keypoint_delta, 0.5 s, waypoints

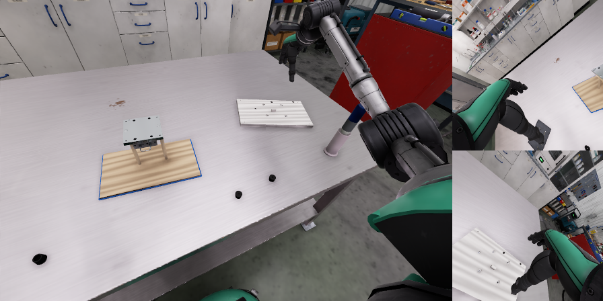R 235 296 665, 14 99 7, -9 -6 99, 96, tips 15 -12 123, 21 106 124, 4 106 125, -13 107 122, -28 104 102. L -431 118 205, 0 100 0, 43 0 -90, 96, tips 15 12 123, 21 -106 124, 4 -106 125, -13 -107 122, -28 -104 102. Base. Head -26 39. Camera 490, 6 74 67, 100 -7 0

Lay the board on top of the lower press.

R509512503463495478473512480t500500500i500500500m500500500r500500500l500500500 L500500500
